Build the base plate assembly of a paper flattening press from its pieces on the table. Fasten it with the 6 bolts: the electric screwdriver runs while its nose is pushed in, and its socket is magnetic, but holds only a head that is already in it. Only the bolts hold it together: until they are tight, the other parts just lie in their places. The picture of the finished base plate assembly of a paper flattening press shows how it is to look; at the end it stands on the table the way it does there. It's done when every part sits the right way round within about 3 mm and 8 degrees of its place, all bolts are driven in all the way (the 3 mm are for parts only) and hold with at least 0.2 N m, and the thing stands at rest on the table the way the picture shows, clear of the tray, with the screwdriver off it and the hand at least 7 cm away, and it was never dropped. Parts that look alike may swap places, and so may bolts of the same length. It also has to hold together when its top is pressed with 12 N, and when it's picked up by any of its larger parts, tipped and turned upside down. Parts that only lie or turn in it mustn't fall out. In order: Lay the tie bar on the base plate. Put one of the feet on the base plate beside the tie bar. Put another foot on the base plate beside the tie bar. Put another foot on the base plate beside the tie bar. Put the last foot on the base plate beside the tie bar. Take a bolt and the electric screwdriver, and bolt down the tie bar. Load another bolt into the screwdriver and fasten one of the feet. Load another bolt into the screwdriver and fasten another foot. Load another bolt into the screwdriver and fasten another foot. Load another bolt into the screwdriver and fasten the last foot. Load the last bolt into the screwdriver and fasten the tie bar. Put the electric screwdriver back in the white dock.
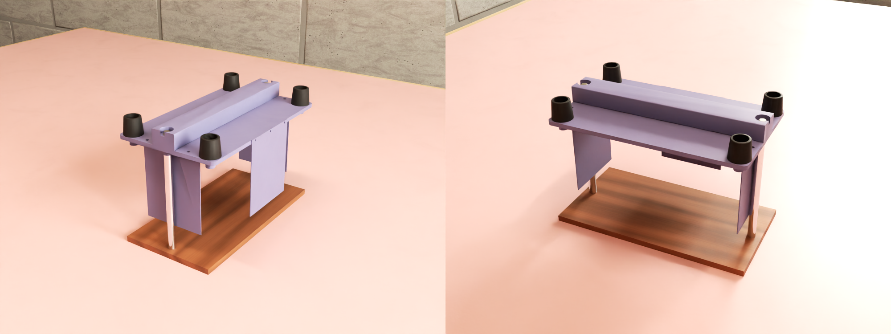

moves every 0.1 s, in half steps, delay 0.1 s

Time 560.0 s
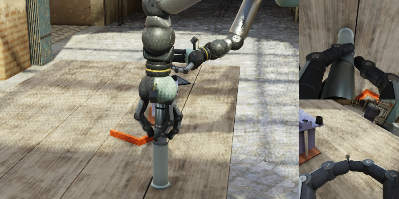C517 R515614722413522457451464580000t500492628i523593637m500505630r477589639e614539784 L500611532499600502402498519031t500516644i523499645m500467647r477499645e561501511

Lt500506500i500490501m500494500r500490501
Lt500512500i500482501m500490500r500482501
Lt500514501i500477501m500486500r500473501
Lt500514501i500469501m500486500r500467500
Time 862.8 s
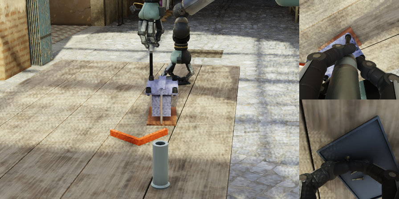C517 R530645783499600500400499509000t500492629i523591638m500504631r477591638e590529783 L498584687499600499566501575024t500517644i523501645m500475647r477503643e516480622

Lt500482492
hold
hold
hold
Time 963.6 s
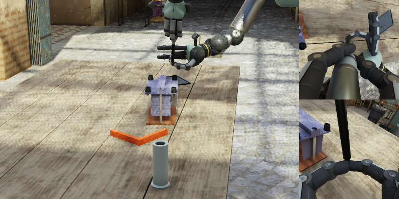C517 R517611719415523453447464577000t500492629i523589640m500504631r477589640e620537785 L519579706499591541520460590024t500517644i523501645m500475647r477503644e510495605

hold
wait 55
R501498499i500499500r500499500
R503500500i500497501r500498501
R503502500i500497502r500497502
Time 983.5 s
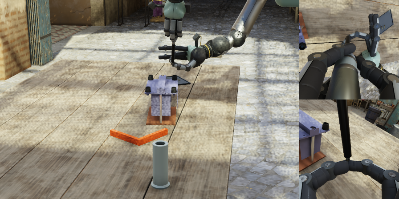C517 R518611720413522455450463579000t500492629i523589639m500504631r477589639e621539784 L519579706499591541520460589024t500517645i523501645m500475647r477503644e510495605

hold
R500494497
R500494497
hold
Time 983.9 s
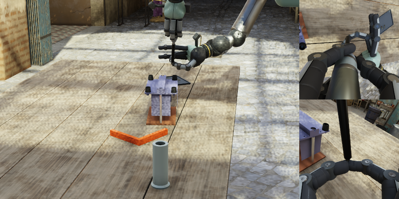C517 R517610720413522455450463579000t500492629i523589639m500504631r477589639e620538784 L519579706499591541520460589024t500517645i523501645m500475647r477503644e510495605

R500496497500498500500m500494496
Lt500482492r500502499
R500498497
R503500494500498497500
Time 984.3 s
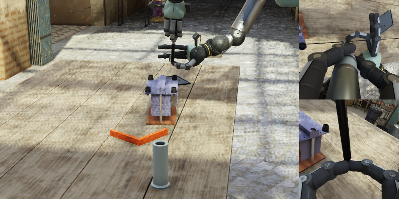C517 R517610720414522455450464578000t500492629i523589639m500504631r477589639e620538784 L519579706499591541520460589024t500517644i523501645m500475647r477503644e510495605

hold
R503498497 Lm500526491
R503496497
R504496498
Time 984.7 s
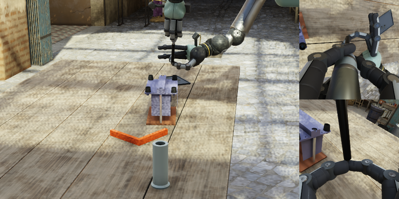C517 R517610719414523454448464578000t500492629i523589639m500504631r477589639e620538784 L519579706499591541520460590024t500517644i523501645m500475647r477503644e510495605

R503496500
hold
R500496500500498500500
R499498499
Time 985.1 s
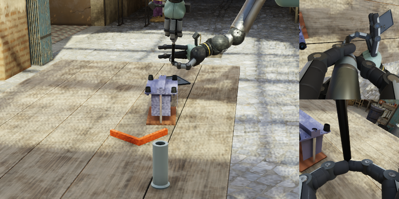C517 R517610720415523453448464578000t500492629i523589639m500504631r477589639e620537785 L519579706499591541520460590024t500517644i523501645m500475647r477503644e510495605

R500498497500498500500
hold
R503496497501498499500 Lr500501500
hold
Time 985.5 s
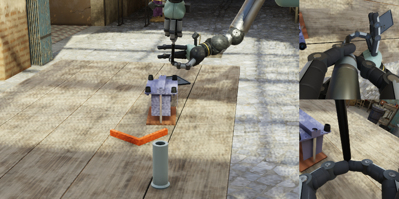C517 R517610719415524452447465577000t500492629i523589639m500504631r477589639e620537785 L519579706499591541520460590024t500517644i523501645m500475647r477503644e510495605

R501494496
hold
Lr500502499
R501498499
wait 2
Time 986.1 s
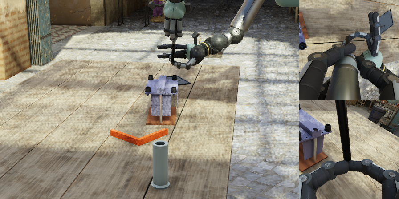C517 R517610719416524452447465577000t500492629i523589639m500504631r477589639e620537785 L519579706499591541520460589024t500517644i523501645m500475647r477503644e510495605

hold
hold
hold
hold
hold
hold
hold
hold
hold
hold
hold
hold
hold
Rm500495497
hold
hold
hold
hold
Rt500504497
hold
hold
hold
hold
hold
hold
hold
hold
hold
hold
hold
hold
hold
hold
hold
hold
hold
hold
hold
hold
hold
hold
hold
hold
hold
hold
hold
hold
hold
hold
hold
hold
hold
hold
hold
hold
hold
hold
hold
hold
hold
hold
hold
hold
hold
hold
hold
hold
hold
hold
hold
hold
hold
hold
hold
hold
hold
Lr500503499
hold
Lr500502499
hold
hold
hold
hold
hold
hold
hold
hold
hold
hold
hold
hold
hold
hold
hold
hold
hold
hold
hold
hold
hold
hold
hold
hold
hold
hold
hold
hold
hold
hold
hold
hold
hold
hold
hold
hold
hold
hold
hold
hold
hold
hold
hold
hold
hold
hold
hold
hold
Rm500495498
hold
hold
hold
Lr500501499
hold
hold
hold
hold
hold
hold
Lr500501500
hold
hold
hold
hold
hold
hold
hold
hold
hold
hold
hold
hold
hold
hold
hold
hold
hold
hold
hold
hold
hold
hold
hold
hold
hold
hold
hold
Rm500496498
hold
hold
hold
hold
hold
hold
hold
hold
hold
hold
hold
hold
hold
hold
hold
hold
hold
hold
hold
hold
hold
Li500500501
hold
Rt500505496
Li500501499
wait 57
Lr500502499
hold
hold
Lr500501499
hold
hold
hold
hold
hold
hold
hold
hold
hold
hold
hold
hold
hold
hold
hold
hold
hold
hold
hold
hold
hold
hold
hold
hold
hold
hold
hold
hold
hold
Rt500504497m500497499
Rt500501499m500499500
Rt500499500m500501500 Lr500500501
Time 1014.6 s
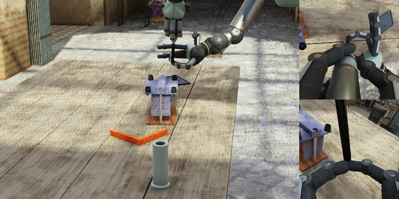C517 R517610719416524452447465577000t500492629i523589639m500504631r477589639e620537785 L519579706499591541520460589024t500517644i523501646m500475647r477504643e510495605

hold
Rt500499500m500501500 Lr500501500
Rt500498500m500501500 Lr500501499
Rt500496500m500503500
Rt500493500i500504498m500508500r500504498
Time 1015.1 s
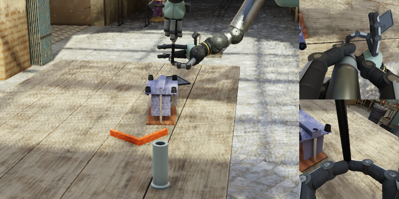C517 R517610719416524452447465577000t500490629i523589639m500505631r477589639e620537785 L519579706499591541520460590024t500517644i523501646m500475647r477504644e510495605

Rt500493499i500508495m500509499r500509494
Rt500496499i500509494r500510493
Rt500499500i500509493r500509493
Rm500501500
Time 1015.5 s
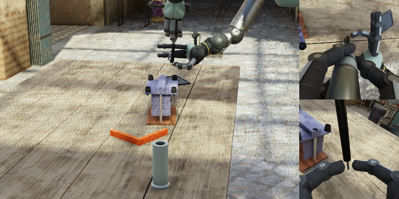C517 R517610719416524452447465577012t500484629i523597634m500513631r477597633e620537785 L519579706499591541520460589024t500517644i523501646m500475647r477504644e510495605

Ri500504496r500504497
hold
Ri500502499
hold
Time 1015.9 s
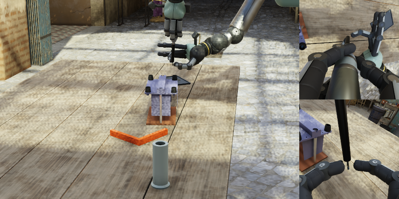C517 R517610719416524452447465577012t500484629i523602629m500514631r477603629e620537785 L519579706499591541520460589024t500517644i523501646m500475647r477504644e510495605

L501496496
R507498501 L501490493
R512498505 L500486489499500501500
R520500513501500499500 L495482473497504503500
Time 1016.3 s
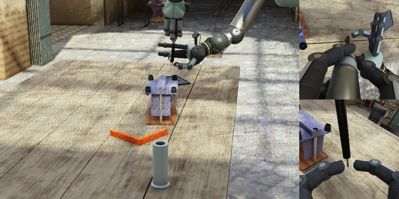C517 R518610720415524452447465577012t500484629i523603629m500514631r477603629e621536785 L519578705499591540520461590024t500517644i523501646m500475647r477504644e510494604

R526504522504500496500 L490480455493508505500
R524510539511498488500 L482484437487514505500
R519514556519498479500 L473492426483518506500
R511520570530496471500 L466496416480520506500
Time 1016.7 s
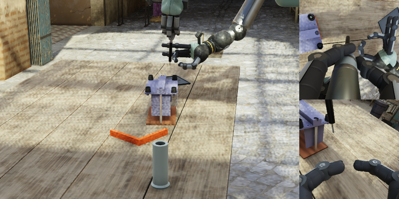C517 R523612729418535454443464573012t500484629i523603629m500514631r477603629e624528788 L514576693498594533530469590024t500517644i523501646m500475647r477504644e509489598

R509526579534496463500 L464496409480522506500
R505530583537494460500 L465494408482522505500
R505532583537492460500 L468494408480522504500
R506528582534492461500 L468490408480522504500
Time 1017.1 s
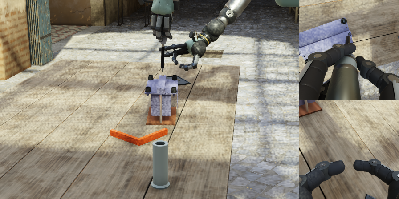C517 R524620747435567464429464561012t500484629i523603629m500514631r477603629e624518791 L506575673499598519546483587024t500517644i523501646m500475647r477504644e510483588

R506524582532492459500 L467490409480522504500
R507526583532492459500e456504500 L468492413480522504500
R507528583534490458500 L467494418480522501500
R506530582532490456500 L472500430483518501500
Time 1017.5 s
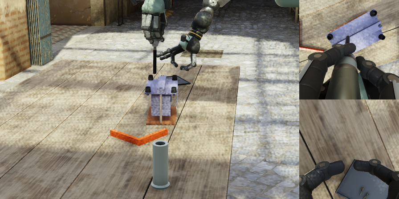C517 R526627766460589480417474548012t500484629i523603629m500514631r477603629e616518791 L499574654500600505560496580024t500517644i523501646m500475647r477504644e512478582

R506532579531490455500 L480506448489514500500
R503532573528490458500 L489508468492508500500
R501532564524490462500 L495506485
R503532541516492474500 L500502494
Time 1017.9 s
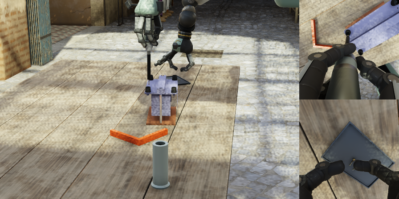C517 R528634784490599497408492539012t500484629i523603629m500514631r477603629e599525787 L495576647500600499566501575024t500517644i523501646m500475647r477504644e512478581

R505534521511496485500
R505528507507498493500
R503518500
hold
